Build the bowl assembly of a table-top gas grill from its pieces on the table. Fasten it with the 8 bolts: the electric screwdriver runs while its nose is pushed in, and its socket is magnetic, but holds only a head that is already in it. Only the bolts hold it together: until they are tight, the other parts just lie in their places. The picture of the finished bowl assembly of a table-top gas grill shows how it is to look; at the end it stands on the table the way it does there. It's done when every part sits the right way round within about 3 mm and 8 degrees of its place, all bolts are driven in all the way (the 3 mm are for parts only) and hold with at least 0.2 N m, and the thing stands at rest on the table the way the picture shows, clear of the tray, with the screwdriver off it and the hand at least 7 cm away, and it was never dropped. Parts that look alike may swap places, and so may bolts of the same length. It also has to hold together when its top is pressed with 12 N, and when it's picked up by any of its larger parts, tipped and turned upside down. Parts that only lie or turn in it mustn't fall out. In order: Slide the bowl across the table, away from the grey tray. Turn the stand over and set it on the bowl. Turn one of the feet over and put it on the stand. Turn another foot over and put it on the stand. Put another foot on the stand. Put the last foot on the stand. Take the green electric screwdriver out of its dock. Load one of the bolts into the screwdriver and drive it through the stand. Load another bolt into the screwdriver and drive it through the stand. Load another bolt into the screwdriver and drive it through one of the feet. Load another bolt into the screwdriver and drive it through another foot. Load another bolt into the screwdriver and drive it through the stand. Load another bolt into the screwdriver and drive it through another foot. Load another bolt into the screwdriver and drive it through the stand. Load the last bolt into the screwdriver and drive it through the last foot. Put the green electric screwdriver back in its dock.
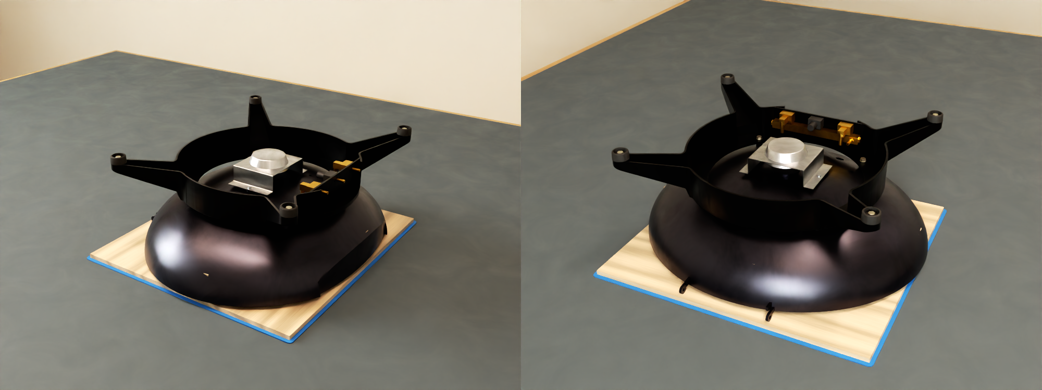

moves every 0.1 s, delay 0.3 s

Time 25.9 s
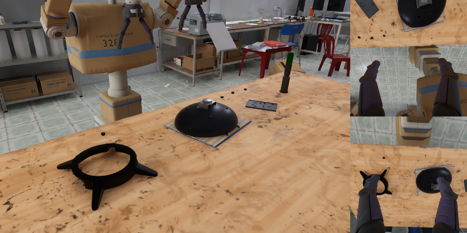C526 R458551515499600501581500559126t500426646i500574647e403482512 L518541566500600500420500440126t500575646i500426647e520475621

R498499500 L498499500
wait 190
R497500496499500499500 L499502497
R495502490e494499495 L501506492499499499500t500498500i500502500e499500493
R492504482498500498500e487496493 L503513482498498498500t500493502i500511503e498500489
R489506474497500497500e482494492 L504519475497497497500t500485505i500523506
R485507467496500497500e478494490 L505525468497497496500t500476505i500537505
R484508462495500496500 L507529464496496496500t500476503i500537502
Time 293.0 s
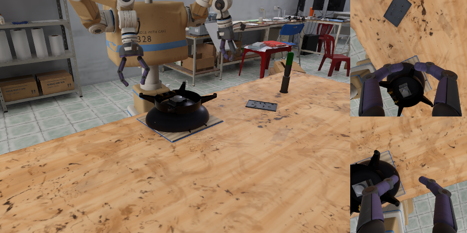C526 R457583491509594467404500474046t500469646i500531647e403497523 L555572528521598505527500404022t500519630i500481630e536500583

B498521507
B497534512
B495545517
B494555521
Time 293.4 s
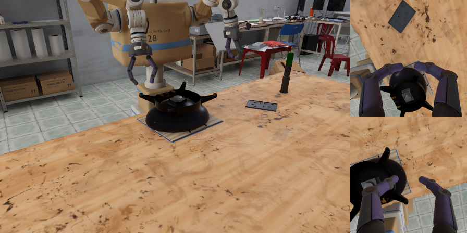C526 R466584495510594467404500471046t500469646i500531647e410497526 L563572535521598506529500404022t500519630i500481630e542501588

B494562523
B493566525
B493567525
B493566525
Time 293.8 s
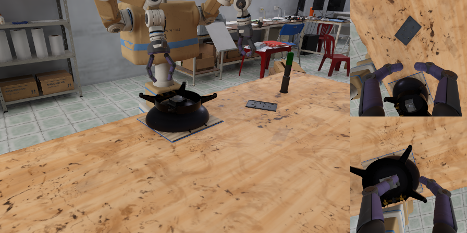C526 R487583506511594467406500467046t500469646i500531647e430497533 L582572549520598507533500406022t500519630i500481630e559500602

B494560523
B494552520
B495543516
B497532512
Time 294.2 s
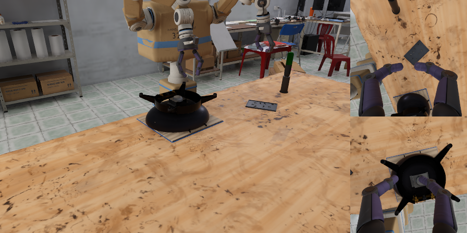C526 R514583520513594468408500461046t500469646i500531647e458497546 L606571569520598508539500408022t500519630i500481630e583500623

B499517506
B500509503
B501512505
B502524509
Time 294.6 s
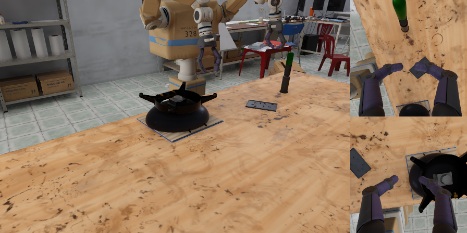C526 R538583535515594469410500456046t500469646i500531647e477497555 L627572589519598509544499410022t500519630i500481630e597500638

B503537513
B504548517
B504557521
B504563524
